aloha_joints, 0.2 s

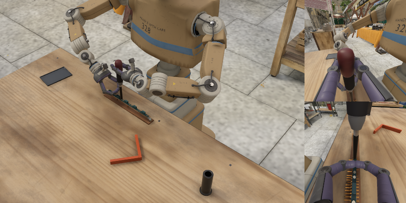R joints 67 39 -88 102 -29 12 145, 372 -19 56, 0 87 -50, 100 0 0, 0, tips 0 -6 130, 0 5 130. L joints 63 33 -58 95 -51 40 141, 349 2 225, -32 -94 -14, -95 32 1, 13, tips 0 -8 150, 0 -37 157. Torso joints 416. Base. Camera 1220 992 1178, -55 -50 -67, -67 74 -1
[1.100, 0.571, -1.015, 1.653, -0.886, 0.699, 2.454, 0.10, 0.000, -0.008, 0.150, 0.000, -0.037, 0.157, 1.162, 0.682, -1.536, 1.779, -0.507, 0.207, 2.529, 0.00, 0.000, -0.006, 0.130, 0.000, 0.005, 0.130, 0.416, 0.000, 0.000, 0.000]

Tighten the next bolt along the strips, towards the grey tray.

[1.095, 0.572, -1.017, 1.656, -0.885, 0.694, 2.451, 0.00, 0.008, -0.058, 0.109, -0.008, 0.024, 0.141, 1.162, 0.682, -1.536, 1.778, -0.507, 0.208, 2.529, 0.00, 0.000, -0.005, 0.128, 0.000, 0.000, 0.127, 0.416, 0.000, 0.000, 0.000]
